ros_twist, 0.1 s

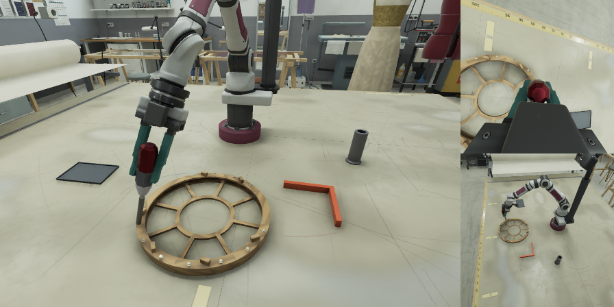R 542 -97 164, 37 -28 -89, 1 -95 30, 31. Camera 882 136 418, -85 -17 -49, -19 98 -1

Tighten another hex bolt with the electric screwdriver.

twist: {linear: {x: 0.000, y: 0.065, z: -0.020}, angular: {x: -0.41, y: 0.01, z: 0.00}}
gripper: {position: 0.000}
